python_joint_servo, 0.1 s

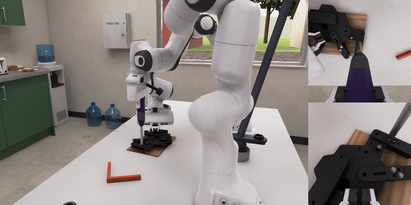R joints 9 24 23 137 76 40 31, 416 -33 73, -25 70 -67, 94 34 0, 6. L joints 26 -7 9 141 1 46 34, 441 94 245, 1 0 -100, 0 100 0, 34. Camera 17 1080 545, 33 -91 -26, -94 -34 -1
right.servo_j([0.161, 0.415, 0.395, 2.390, 1.328, 0.692, 0.534])
right.gripper.move(0.006)
left.servo_j([0.459, -0.130, 0.152, 2.466, 0.018, 0.797, 0.596])
left.gripper.move(0.034)

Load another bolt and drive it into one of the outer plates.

right.gripper.move(0.008)
left.servo_j([0.458, -0.129, 0.152, 2.468, 0.018, 0.794, 0.596])
left.gripper.move(0.024)
